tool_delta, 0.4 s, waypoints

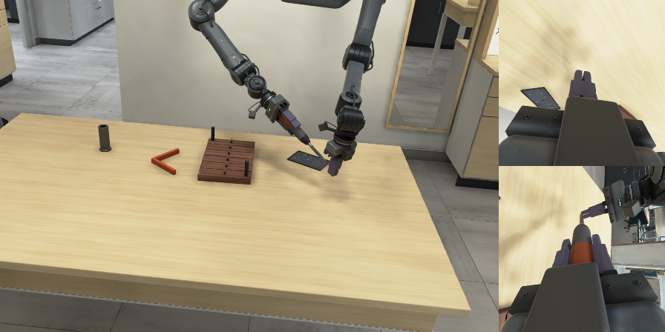R 199 685 1550, 66 49 -57, 16 -83 -53, 34. L 330 779 1417, -9 98 16, -84 1 -55, 2. Base. Camera 893, 3 48 88, 100 -6 0

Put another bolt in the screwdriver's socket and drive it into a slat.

R490500523500500500466 L500500500500500500498
